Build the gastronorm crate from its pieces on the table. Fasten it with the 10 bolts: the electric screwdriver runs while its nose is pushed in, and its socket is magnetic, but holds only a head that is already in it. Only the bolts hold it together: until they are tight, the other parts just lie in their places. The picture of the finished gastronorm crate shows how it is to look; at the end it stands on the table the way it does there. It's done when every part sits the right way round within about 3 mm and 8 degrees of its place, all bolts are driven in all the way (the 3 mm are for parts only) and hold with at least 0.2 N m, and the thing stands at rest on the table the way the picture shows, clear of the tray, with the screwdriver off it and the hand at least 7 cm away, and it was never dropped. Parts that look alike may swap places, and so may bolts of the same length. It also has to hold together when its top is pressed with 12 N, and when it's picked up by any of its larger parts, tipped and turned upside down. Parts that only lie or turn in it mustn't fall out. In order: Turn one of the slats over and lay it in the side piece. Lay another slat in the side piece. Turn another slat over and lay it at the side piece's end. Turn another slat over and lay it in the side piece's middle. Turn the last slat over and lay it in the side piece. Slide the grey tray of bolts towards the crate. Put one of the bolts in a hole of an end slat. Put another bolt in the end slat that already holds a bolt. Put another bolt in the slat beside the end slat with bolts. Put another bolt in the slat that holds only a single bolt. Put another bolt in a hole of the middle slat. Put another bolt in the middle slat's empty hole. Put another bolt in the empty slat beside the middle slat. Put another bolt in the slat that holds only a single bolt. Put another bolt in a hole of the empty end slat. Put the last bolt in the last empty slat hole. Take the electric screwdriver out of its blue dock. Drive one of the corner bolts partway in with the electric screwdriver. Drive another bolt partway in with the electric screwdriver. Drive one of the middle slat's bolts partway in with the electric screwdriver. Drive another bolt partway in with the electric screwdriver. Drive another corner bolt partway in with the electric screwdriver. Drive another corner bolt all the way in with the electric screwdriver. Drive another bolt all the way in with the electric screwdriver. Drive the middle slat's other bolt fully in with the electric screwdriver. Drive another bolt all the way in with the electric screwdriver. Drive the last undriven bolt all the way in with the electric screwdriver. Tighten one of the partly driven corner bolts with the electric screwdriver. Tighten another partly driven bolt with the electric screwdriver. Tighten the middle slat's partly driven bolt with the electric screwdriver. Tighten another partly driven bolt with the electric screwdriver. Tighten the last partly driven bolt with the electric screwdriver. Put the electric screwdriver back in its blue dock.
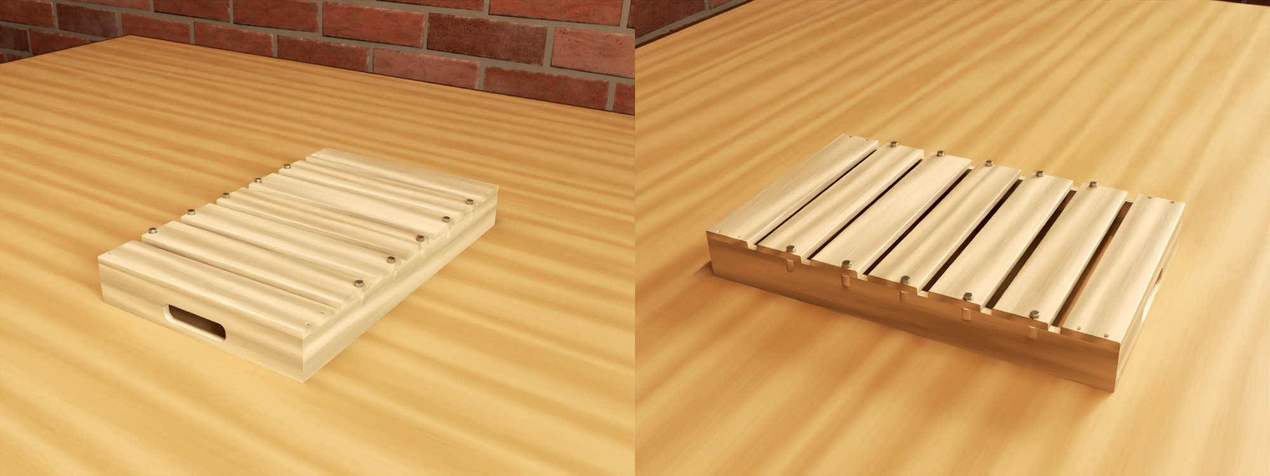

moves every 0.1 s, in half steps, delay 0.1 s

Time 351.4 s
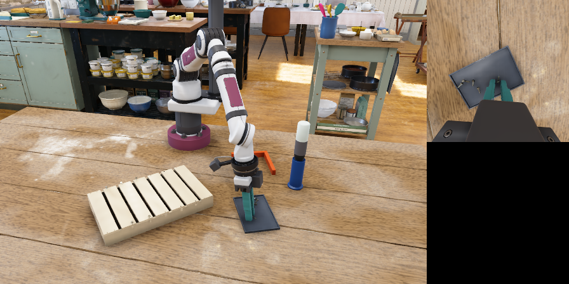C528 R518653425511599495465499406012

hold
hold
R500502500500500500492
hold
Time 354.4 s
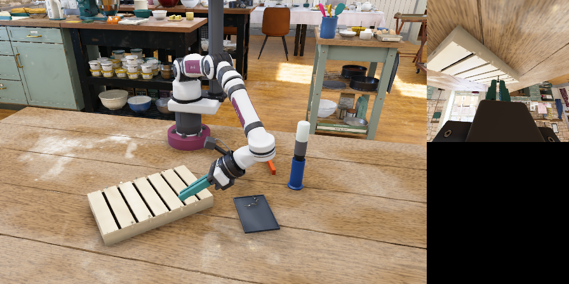C528 R468629421418557508489498401006

R460520497505494536500
R481524499503496520500
R494522500
R499518497
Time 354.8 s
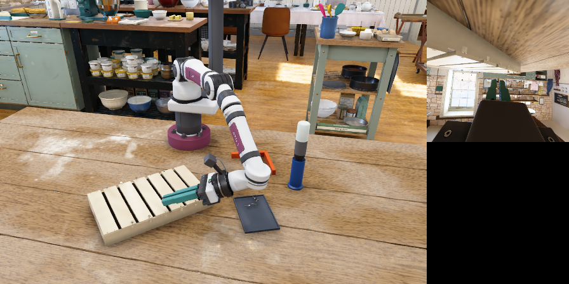C528 R459632420406533506494500400006

R499512497
hold
hold
hold
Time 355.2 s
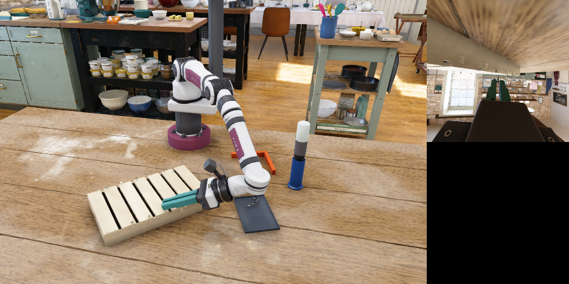C528 R459634419406533505495500400006

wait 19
R502502501
R502506501
R502508501
R500510500
R500508500
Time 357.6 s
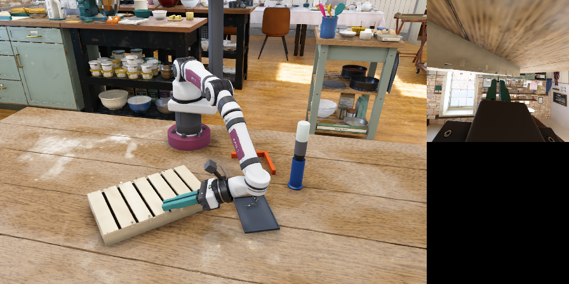C528 R460635419406533505495500400006

hold
hold
hold
hold
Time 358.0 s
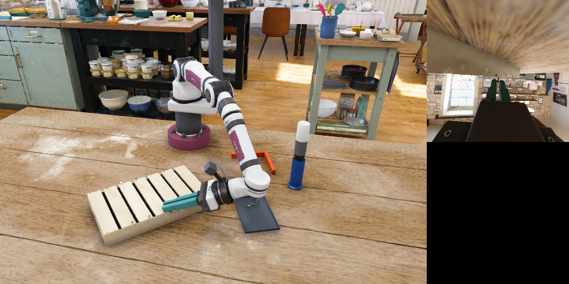C528 R460636419406533505495500400006

hold
hold
hold
R500502500
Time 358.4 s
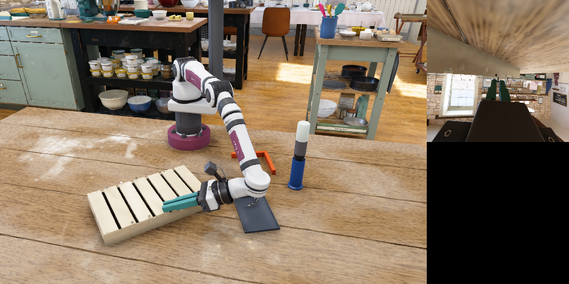C528 R460636419406533505495500400006

R500504500
R498506499
R498508499
hold
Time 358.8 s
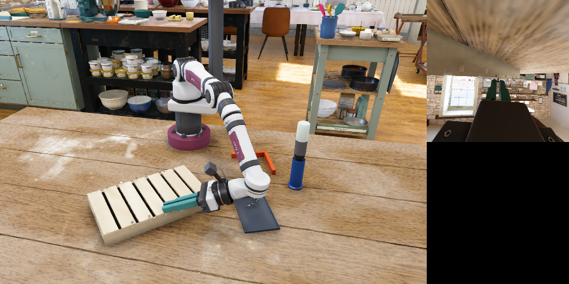C528 R459637419406533505495500400006

R498504499
R498502499
R500502500
hold
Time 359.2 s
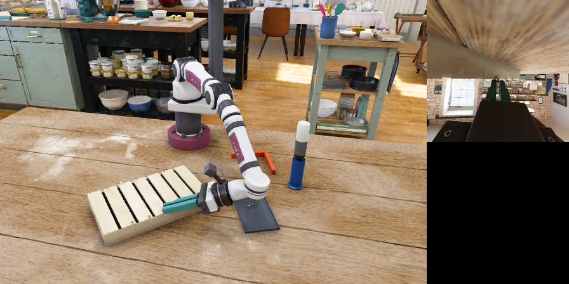C528 R459637419406533505495500400006

R502502501
hold
R501502503
hold
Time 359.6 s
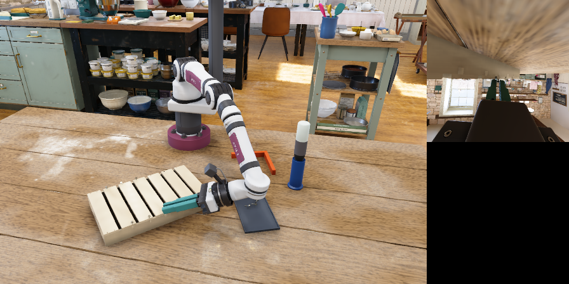C528 R459637419406533505495500400006

hold
R500500500
hold
hold
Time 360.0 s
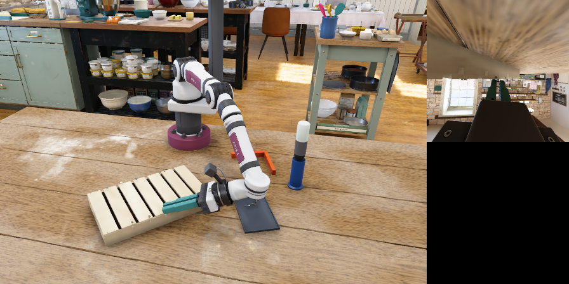C528 R459637419406533505495500400006

hold
hold
hold
hold
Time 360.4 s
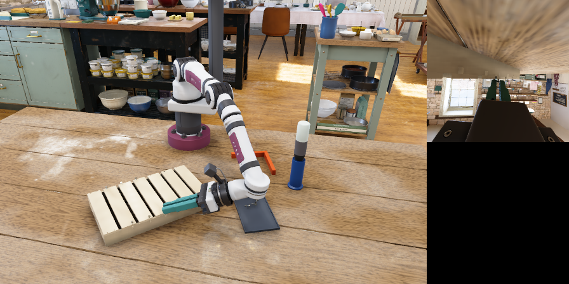C528 R459637419406533505495500400006

hold
hold
hold
hold
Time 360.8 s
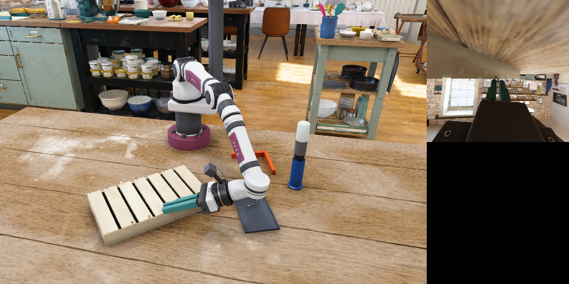C528 R459637419406533505495500400006

hold
hold
hold
hold
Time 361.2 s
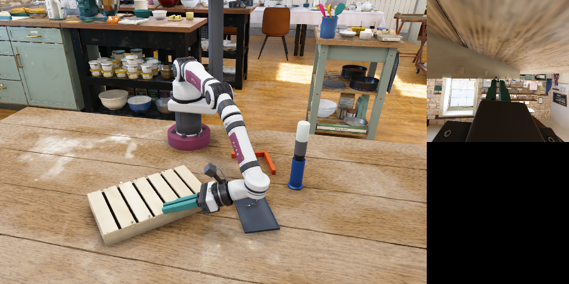C528 R459637419406533505495500400006

hold
hold
hold
hold
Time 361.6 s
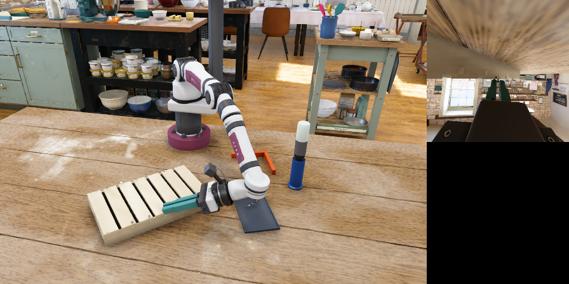C528 R459637419406533505495500400006

hold
hold
hold
hold
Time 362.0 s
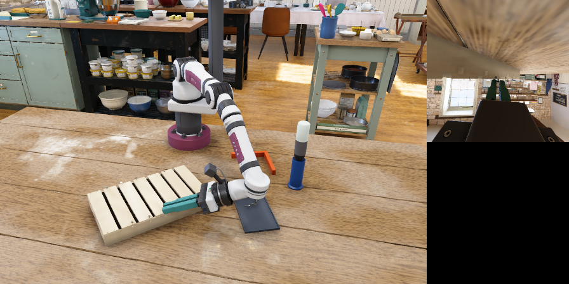C528 R459637419406533505495500400006

hold
hold
hold
hold
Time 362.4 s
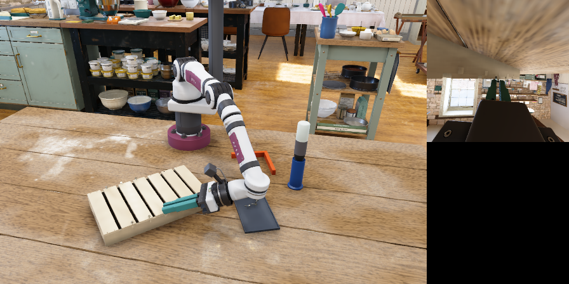C528 R459637419406533505495500400006

hold
hold
hold
hold
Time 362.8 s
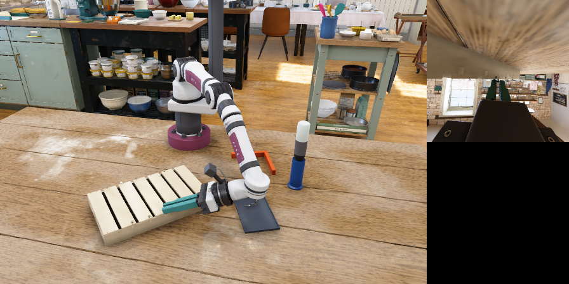C528 R459637419406533505495500400006

hold
hold
hold
hold
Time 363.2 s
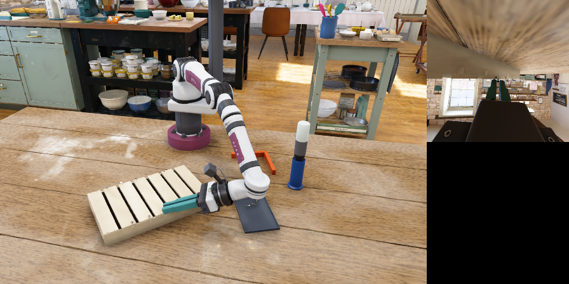C528 R459637419406533505495500400006

hold
hold
hold
hold
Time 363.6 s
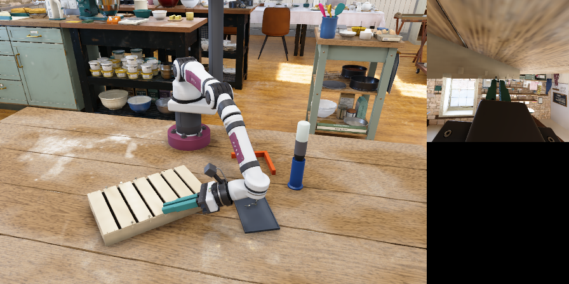C528 R459637419406533505495500400006

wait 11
R502500501500500500514
R502500501500500500506
hold
R500500500
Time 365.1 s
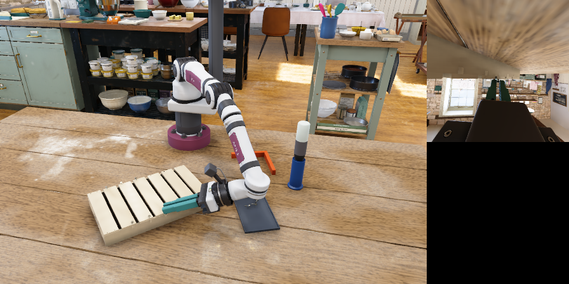C528 R460637419406533505495500400010

hold
R500492500501500498500
R501480503500500496500
R519474507500500485500
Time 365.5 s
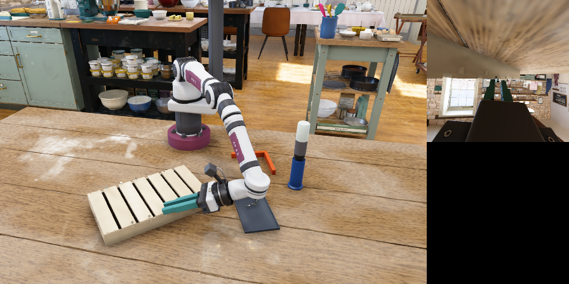C528 R460637419406533505495501400012

R544474513498500467500
R567478520499500452500
R583486524498500445500
R590496527498500445500
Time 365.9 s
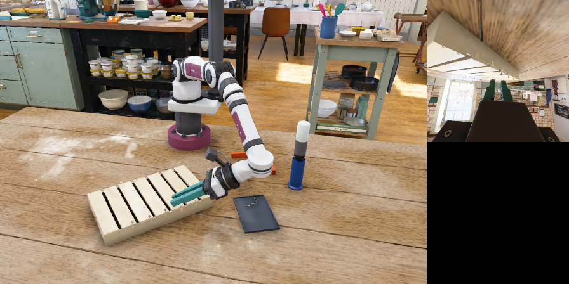C528 R467633422414551504496500400012

R595502527498500445500
R597508527500500446500
R599512528499500448500
R596518529499500448500
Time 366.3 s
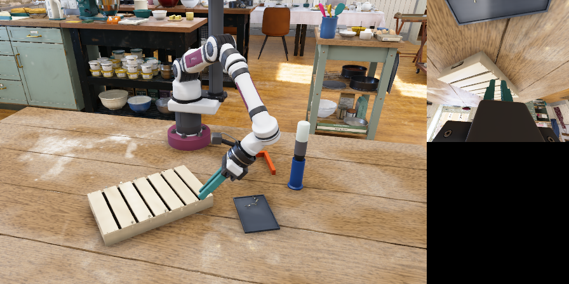C528 R486634427439579502497500400012

R594522528500500446500
R589528526500500446500
R583532524500500446500
R567534520499500452500
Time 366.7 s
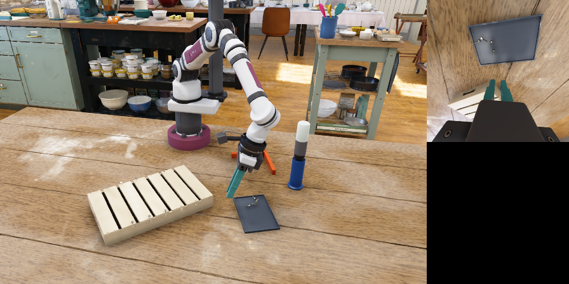C528 R505640433470596501497500400012

R547532512500500461500
R528528505499500474500
R516522502
R507518503
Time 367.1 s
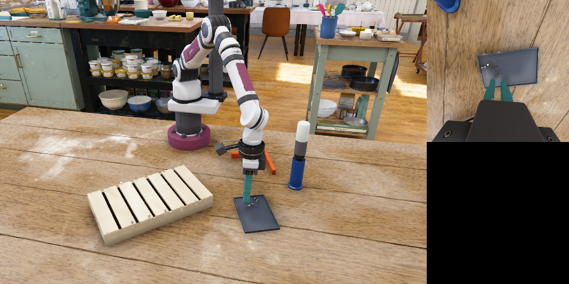C528 R516647436496600500497500400012

R502514501
R500508500
hold
hold
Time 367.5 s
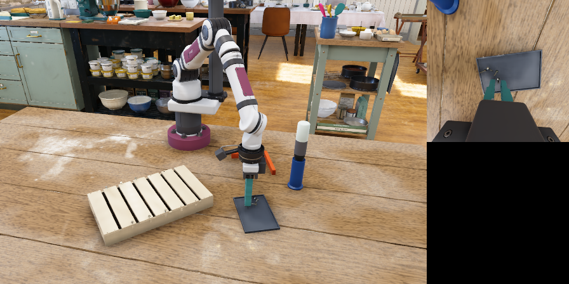C528 R517650436498600500497500400012

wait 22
R500504500
R498512499
R498518499
R498516499
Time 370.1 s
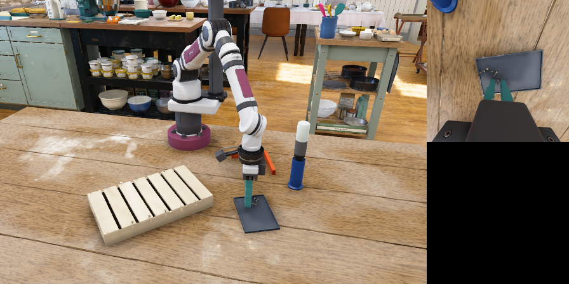C528 R517652436498600500497500400012

R501510498
hold
R502502501
hold
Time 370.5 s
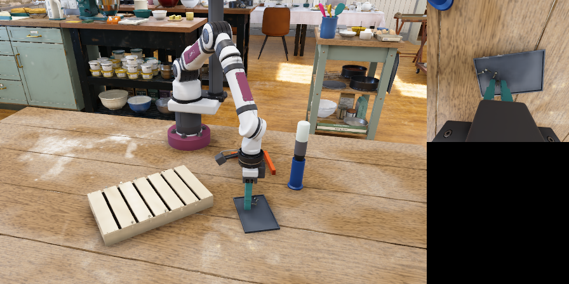C528 R517653436498600500497500400012

hold
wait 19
R500502500501500498497
hold
R500502500500500500500
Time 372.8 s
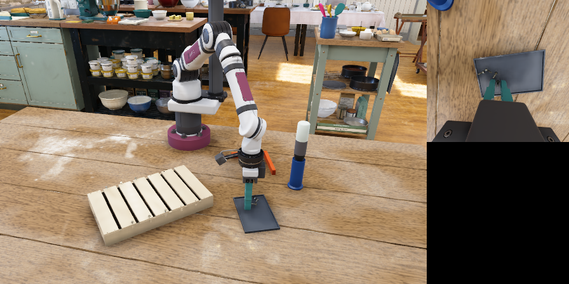C528 R517653436498600500497500400012

R499502502500500500491
hold
hold
hold
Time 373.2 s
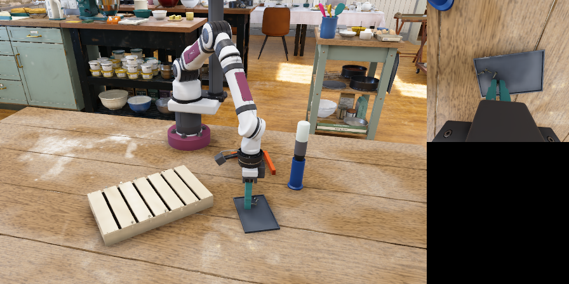C528 R517653436499600499497499400006

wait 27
R500498500
R500486496
R499476487
R499482470
R499496459
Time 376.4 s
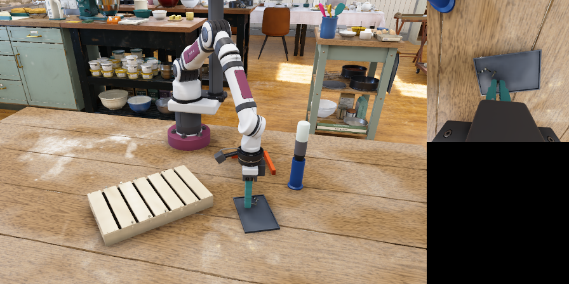C528 R517651434499600500497499400006

R500508468
R500514485
R500516496
R500512500
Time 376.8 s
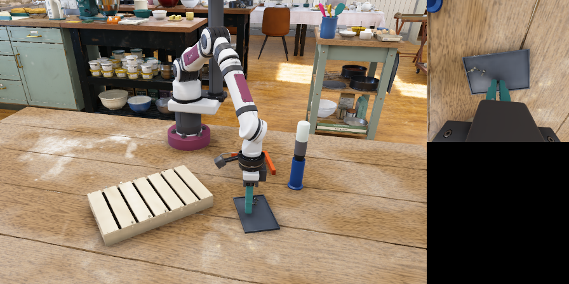C528 R517651428499600500497500400006

R500506500
hold
hold
hold
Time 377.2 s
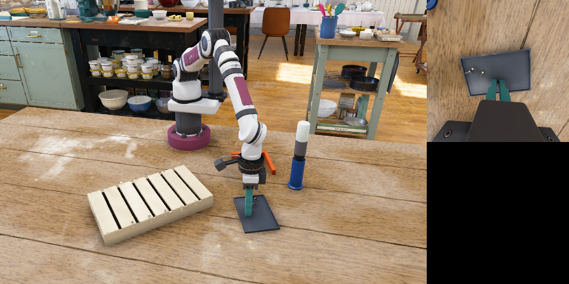C528 R517653428499600500497500400006

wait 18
R500500500500500500514
R500500500500500500506
hold
hold
R500498500500502500500
R500490500500506500500
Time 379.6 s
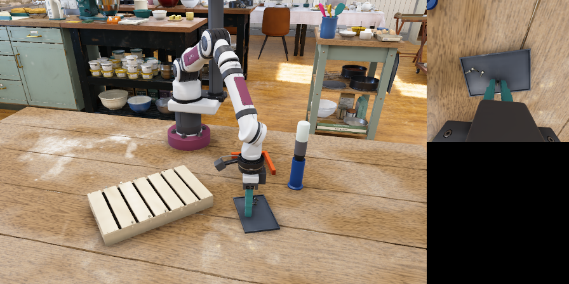C528 R517653428499600500497500400012

R500484500497514501500
R502484501497534501500
R502490501497554501500
R502492501496564499500
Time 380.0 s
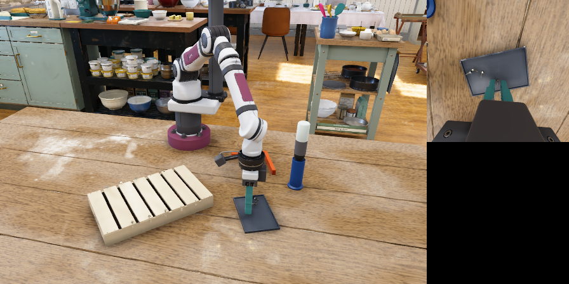C528 R517651429498600499485498401012

R500494500494568500500
R502496501496568500500
R502496501496568500500
R502496501496570499500
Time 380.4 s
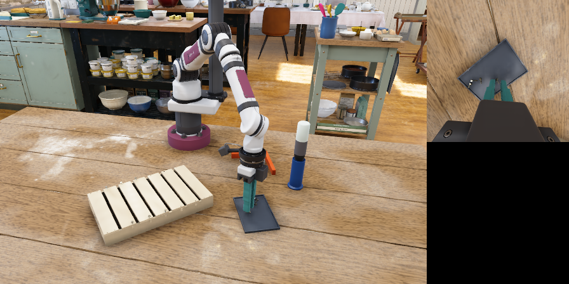C528 R517649430497600496441495419012

R503496499496570499500
R503498499496568500500
R503498499496568500500
R502498501494570500500
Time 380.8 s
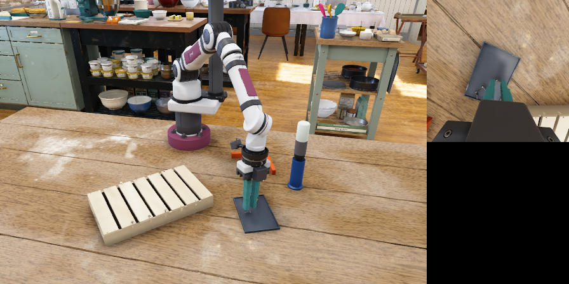C528 R518649432495600495410493457012

R502498501494570500500
R502498501496568500500
R502498501496568499500
R503498499494570500500
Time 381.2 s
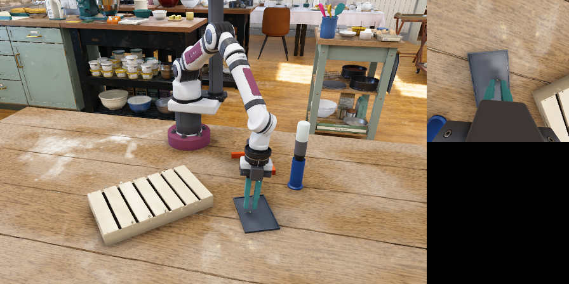C528 R520648433492600495400492505012

R503498499494570500500
R503500499496570500500
R503500499496570499500
R503500499494570498500
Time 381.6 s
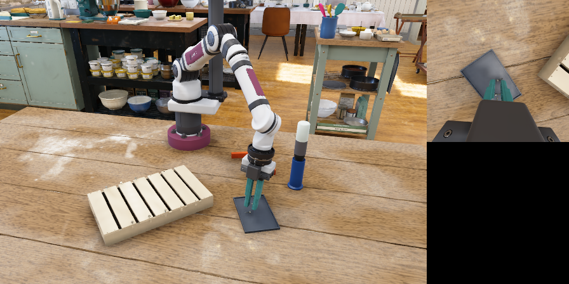C528 R522648433489599496415493553012

R503500499494570500500
R502502501496570500500
R501502498496568500500
R501502498494568500500
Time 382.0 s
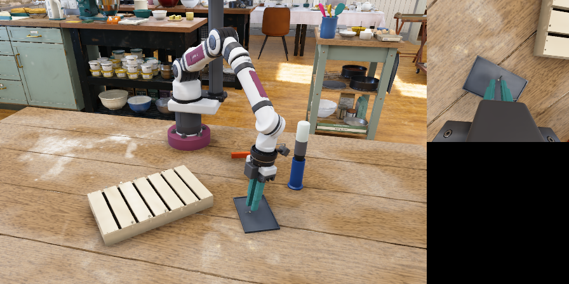C528 R524648432488599499452495587012

R502502501494564500500
R502504501496552499500
R502504501498538499500
R500506500498520499500
